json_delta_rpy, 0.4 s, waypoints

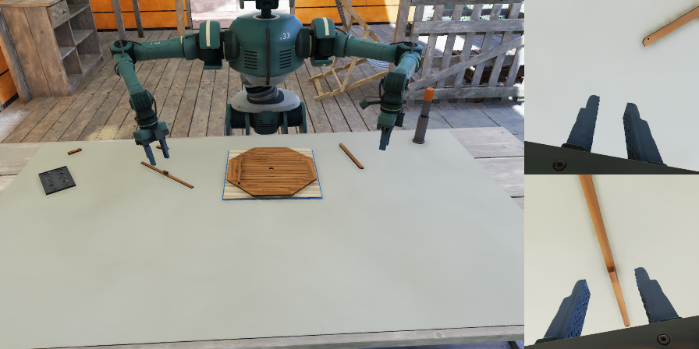R 379 -400 60, 14 16 -98, -76 65 0, 50. L 478 359 143, -1 0 -100, -86 51 0, 28. Base. Camera 1610 -85 793, -83 3 -55, 5 100 -1

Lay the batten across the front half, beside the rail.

{"right": {"position": {"x": 0.0, "y": 0.2, "z": 0.1}, "rotation": {"roll": 0.0, "pitch": -0.1, "yaw": 0.2}, "grip": 0.21}, "base": {"forward": 0.0, "left": 0.1, "turn_left": 0.0}}
